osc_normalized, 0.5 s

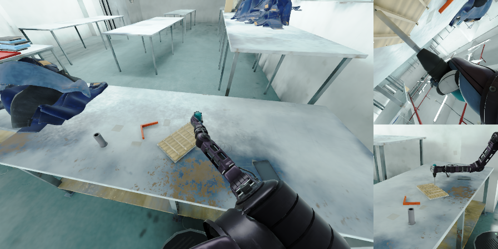R 560 -448 181, 43 -90 0, 90 43 -6, 0, tips 14 38 101, 17 43 103, 4 39 101, -10 39 101, -23 51 92. Base. Head -34 44. Camera 117 -48 693, 59 -40 -70, -56 -83 0

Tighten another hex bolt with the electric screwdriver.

[-0.001, 0.000, -0.008, 0.000, 0.000, 0.000, 1.00, 0.000, 0.000, 0.000, 0.000, 0.000, 0.000, 0.000, 0.000, 0.000, 0.001, -0.004, -0.004, 0.000, 0.000, 0.000, 0.000, 0.000, 0.000, 0.000, 0.000]
